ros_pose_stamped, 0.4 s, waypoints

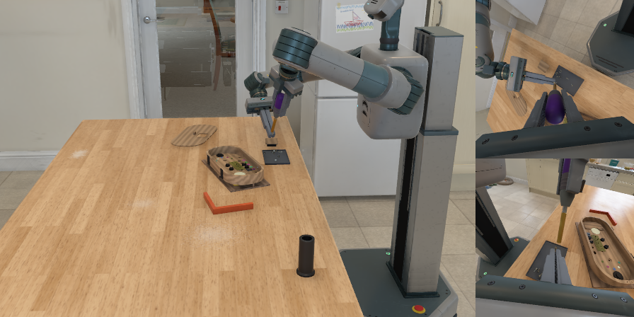R 445 -141 851, -20 77 -61, 97 25 0, 2. L 427 -58 973, 13 -48 -87, -57 68 -46, 34. Base. Camera 646 1947 1562, -3 -93 -36, -100 4 -1
right_pose: {position: {x: 0.4454, y: -0.1408, z: 0.8511}, orientation: {x: -0.548, y: -0.710, z: -0.271, w: 0.349}}
right_gripper: {position: 0.0020}
left_pose: {position: {x: 0.4274, y: -0.0578, z: 0.9732}, orientation: {x: 0.305, y: -0.917, z: 0.256, w: 0.017}}
left_gripper: {position: 0.0344}
base: {forward: 0.0000, left: 0.0000, turn_left: 0.000}

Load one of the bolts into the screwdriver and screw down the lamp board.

right_pose: {position: {x: 0.4454, y: -0.1407, z: 0.8511}, orientation: {x: -0.548, y: -0.710, z: -0.270, w: 0.349}}
right_gripper: {position: 0.0031}
left_pose: {position: {x: 0.4230, y: -0.0662, z: 0.9689}, orientation: {x: 0.305, y: -0.917, z: 0.256, w: 0.016}}
left_gripper: {position: 0.0244}
base: {forward: -0.0001, left: 0.0000, turn_left: 0.000}
